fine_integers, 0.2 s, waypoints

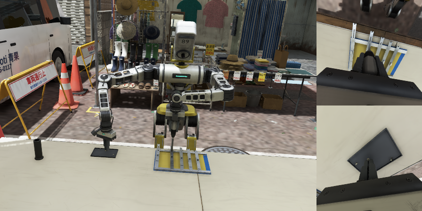R 417 -434 797, -1 2 -100, -46 -89 -2, 2. L 362 -41 919, -1 -1 -100, 3 100 -1, 30. Base. Camera 1835 -142 1608, -94 0 -34, -2 100 5
41731,-43427,79669,-30334,7401,211,169,36239,-4125,91890,-482,-31350,153,2990,0,0,0

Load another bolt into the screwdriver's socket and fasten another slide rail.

41497,-41235,81365,-29891,5104,223,0,36451,-4322,94690,-485,-31340,62,0,-4,5,1
